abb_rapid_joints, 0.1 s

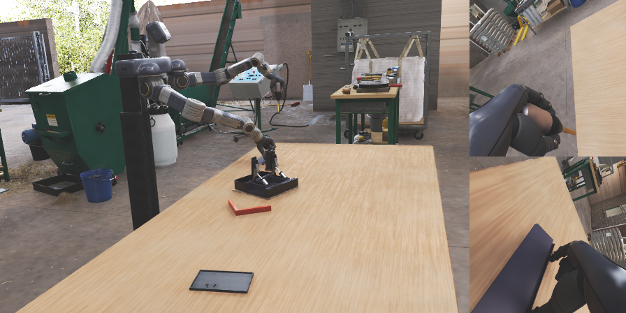R joints 26 70 -104 58 99 -26 -66, 635 -66 13, 42 -8 -91, 18 98 0, 59, tips 14 -4 124, 14 97 125, 7 44 74, -10 41 66, -21 39 60. L joints 43 91 -71 69 60 -80 41, 653 310 301, 0 0 -100, -96 -30 0, 27, tips 15 -23 124, 24 -66 125, 6 -66 125, -10 -43 56, -22 -42 51. Torso joints 557. Base. Camera 934 -2326 580, -20 95 -23, 98 19 -6
T_ROB_R: MoveAbsJ [25.6,69.7,-103.9,58.2,99.4,-26.3,-65.9], vmax, fine, tool0;
T_ROB_R: g_MoveTo 59.5;
T_ROB_R: Set_thumb [13.5,-4.1,124.3];
T_ROB_R: Set_index [14.2,97.2,125.1];
T_ROB_R: Set_middle [6.5,43.5,74.4];
T_ROB_R: Set_ring [-9.7,40.5,66.3];
T_ROB_R: Set_little [-21.4,39.5,59.5];
T_ROB_L: MoveAbsJ [43.1,91.0,-71.2,68.9,59.7,-79.6,40.5], vmax, fine, tool0;
T_ROB_L: g_MoveTo 27.3;
T_ROB_L: Set_thumb [14.5,-23.4,124.3];
T_ROB_L: Set_index [23.7,-65.8,125.4];
T_ROB_L: Set_middle [6.3,-65.5,125.5];
T_ROB_L: Set_ring [-9.9,-42.7,56.3];
T_ROB_L: Set_little [-21.7,-41.7,50.7];
Set_torso [557.1];
Set_base [0.0,0.0,0.0];

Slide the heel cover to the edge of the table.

T_ROB_R: MoveAbsJ [28.0,71.3,-108.3,65.0,94.0,-23.2,-57.1], vmax, fine, tool0;
T_ROB_R: g_MoveTo 59.1;
T_ROB_R: Set_thumb [16.2,-4.4,124.3];
T_ROB_R: Set_index [16.0,97.2,126.0];
T_ROB_R: Set_middle [6.6,43.5,74.5];
T_ROB_R: Set_ring [-9.7,40.5,66.5];
T_ROB_R: Set_little [-21.4,39.5,59.6];
T_ROB_L: MoveAbsJ [43.1,91.1,-71.1,68.9,59.7,-79.7,40.5], vmax, fine, tool0;
T_ROB_L: g_MoveTo 12.4;
T_ROB_L: Set_thumb [16.2,-44.3,118.3];
T_ROB_L: Set_index [22.1,-55.7,122.4];
T_ROB_L: Set_middle [6.5,-55.6,121.6];
T_ROB_L: Set_ring [-9.9,-42.8,56.0];
T_ROB_L: Set_little [-21.2,-41.4,50.9];
Set_base [-0.3,-0.1,0.0];
